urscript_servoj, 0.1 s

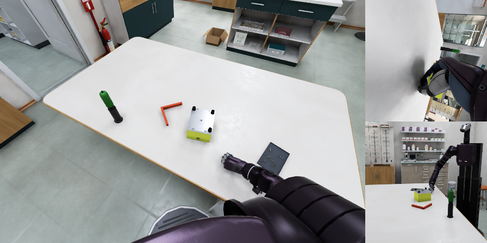R joints -41 45 -3 103 -33 8 1, 313 -310 770, 73 -29 -62, 37 93 0, 11, tips 12 22 104, 13 55 106, 5 36 62, -8 33 56, -18 33 50. Torso joints 723. Base. Head -18 54. Camera 119 -26 1435, 56 -18 -81, -31 -95 0
servoj([-0.7074, 0.7897, -0.0476, 1.7983, -0.5742, 0.1426, 0.0108])
rq_move(221)
set_thumb([0.012, 0.022, 0.104])
set_index([0.013, 0.055, 0.106])
set_middle([0.005, 0.036, 0.062])
set_ring([-0.008, 0.033, 0.056])
set_little([-0.018, 0.033, 0.050])
set_torso([0.723])
set_base([0.000, 0.000, 0.0000])
set_head([-0.3158, 0.9411])

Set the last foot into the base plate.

rq_move(241)
set_thumb([0.012, 0.026, 0.104])
set_index([0.013, 0.049, 0.106])
set_base([0.000, 0.000, 0.0001])
